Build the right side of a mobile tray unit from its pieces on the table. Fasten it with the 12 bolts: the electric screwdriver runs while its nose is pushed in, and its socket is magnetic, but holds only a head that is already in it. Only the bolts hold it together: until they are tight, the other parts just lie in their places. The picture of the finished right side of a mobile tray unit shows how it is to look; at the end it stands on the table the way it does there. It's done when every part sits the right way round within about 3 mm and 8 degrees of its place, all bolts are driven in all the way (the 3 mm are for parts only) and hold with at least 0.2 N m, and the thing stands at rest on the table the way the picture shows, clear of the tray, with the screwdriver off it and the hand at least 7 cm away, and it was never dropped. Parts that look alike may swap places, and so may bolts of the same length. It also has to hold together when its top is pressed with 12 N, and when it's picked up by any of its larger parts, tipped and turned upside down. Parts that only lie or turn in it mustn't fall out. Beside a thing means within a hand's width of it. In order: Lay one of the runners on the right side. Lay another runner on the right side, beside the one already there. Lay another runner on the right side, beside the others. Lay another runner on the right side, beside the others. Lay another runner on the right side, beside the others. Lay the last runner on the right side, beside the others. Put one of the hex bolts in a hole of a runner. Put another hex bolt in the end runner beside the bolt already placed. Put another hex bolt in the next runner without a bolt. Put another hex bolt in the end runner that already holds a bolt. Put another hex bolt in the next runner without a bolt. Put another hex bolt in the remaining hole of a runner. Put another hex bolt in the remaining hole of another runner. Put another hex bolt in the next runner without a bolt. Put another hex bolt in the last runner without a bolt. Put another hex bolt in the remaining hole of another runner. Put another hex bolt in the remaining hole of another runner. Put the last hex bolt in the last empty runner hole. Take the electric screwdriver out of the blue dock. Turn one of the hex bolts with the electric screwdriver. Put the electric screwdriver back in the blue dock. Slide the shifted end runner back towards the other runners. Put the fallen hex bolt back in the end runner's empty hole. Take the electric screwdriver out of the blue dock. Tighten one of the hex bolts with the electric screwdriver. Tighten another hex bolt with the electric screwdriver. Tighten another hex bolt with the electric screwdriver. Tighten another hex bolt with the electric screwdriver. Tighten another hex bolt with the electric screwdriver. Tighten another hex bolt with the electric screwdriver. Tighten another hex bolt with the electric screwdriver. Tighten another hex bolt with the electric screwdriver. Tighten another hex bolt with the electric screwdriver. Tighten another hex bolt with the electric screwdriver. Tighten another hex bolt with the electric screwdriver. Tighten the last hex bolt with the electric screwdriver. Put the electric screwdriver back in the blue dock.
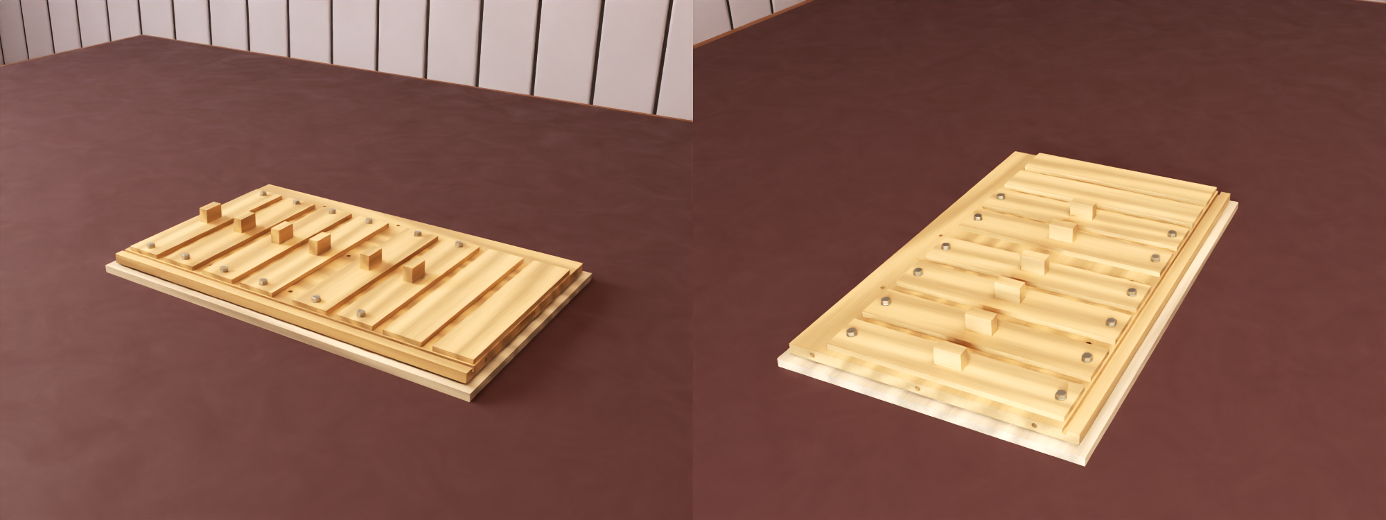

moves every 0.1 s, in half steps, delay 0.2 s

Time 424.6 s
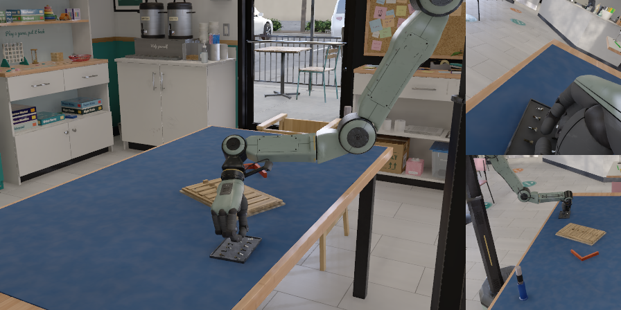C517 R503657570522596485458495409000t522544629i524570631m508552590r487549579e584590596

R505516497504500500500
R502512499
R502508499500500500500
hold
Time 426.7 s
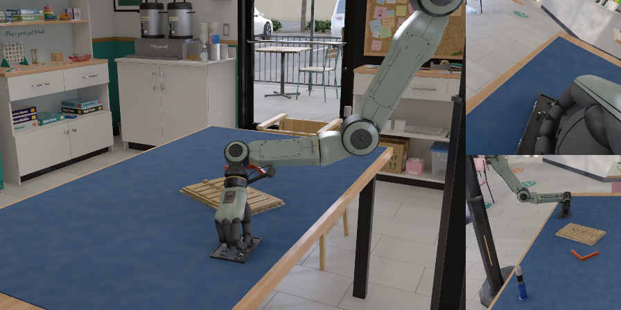C517 R506661568524596489458500409000t522545628i525565631m508552587r487549578e585591595

R500488500
R500486500
R500486500
Rt500502500
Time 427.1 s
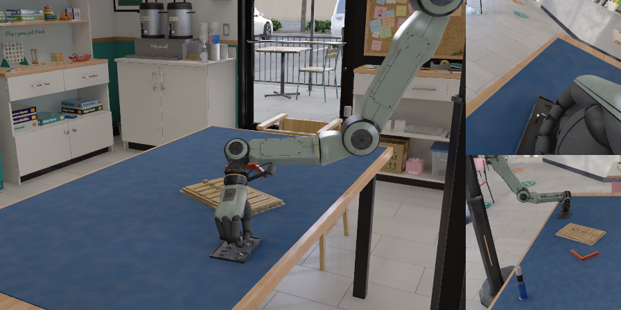C517 R506659568524597489458500409000t522545628i525565630m508552584r487549575e586591595

R500498500
hold
Ri500498499
hold
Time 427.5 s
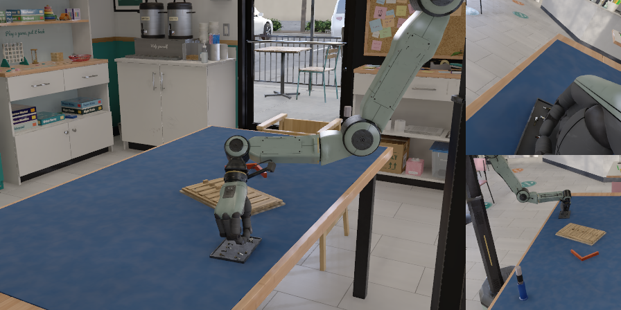C517 R506658568524597489458500409000t522546629i525566631m508552584r487549575e586592595

hold
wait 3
R498498505501502502500
R494496516503502505500
R488492535504504509500
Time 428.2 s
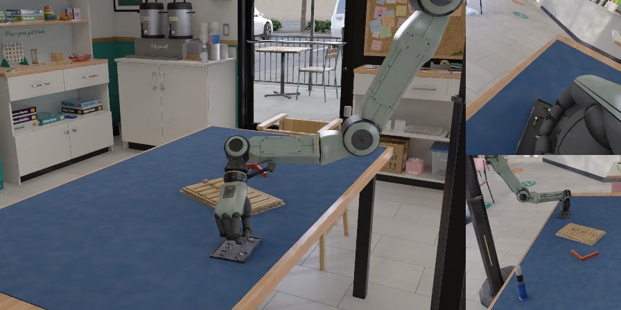C517 R506658568524596489458500409000t522546629i525566631m508552584r487549575e586592595

R477486553507506514500
R471482569510508522500
R467480580512510525500
R467480584515512526500
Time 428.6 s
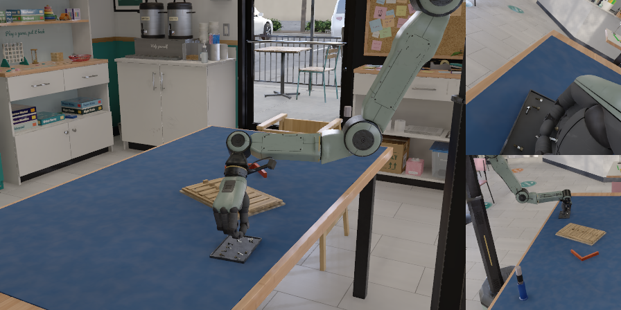C517 R503656576517598492456500410000t522546629i525566631m508552584r487549575e588592597

R465484585517512525500
R464490588517510525500
R462494591517510527500
R464494591517512527500
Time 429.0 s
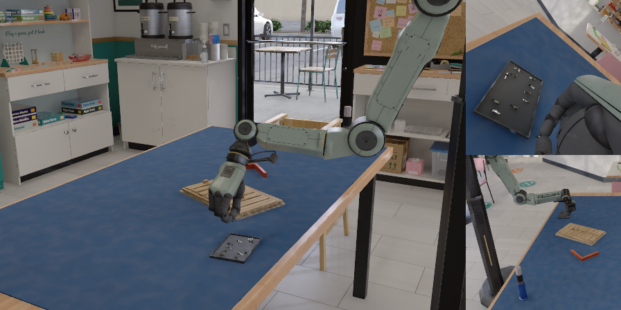C517 R495652595497600501448500415000t522546629i525566631m508552584r487549575e592594600

R464492591519512526500
R463490589519512526500
R460492588519512526500
R459494591520512524500
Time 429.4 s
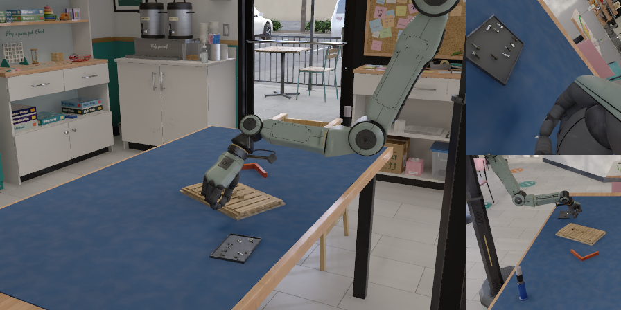C517 R487650616478596515441500419000t522546629i525566631m508552584r487549575e594594603

R462494591520512524500
R462496587523512525500
R460498583523512525500
R458500584523512525500
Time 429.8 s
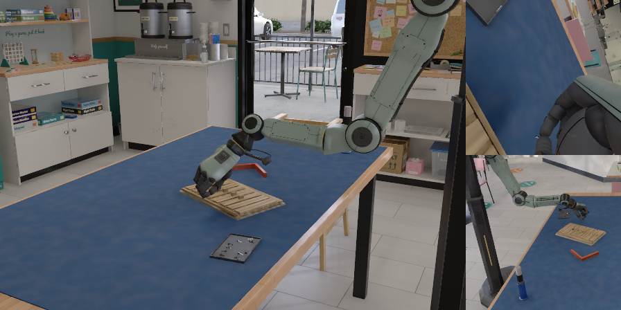C517 R478649636464588531434500425000t522546629i525566631m508552584r487549575e593593607

R459504586522512523500
R463510589524512522500
R462510587524510522500
R467512574519510517500
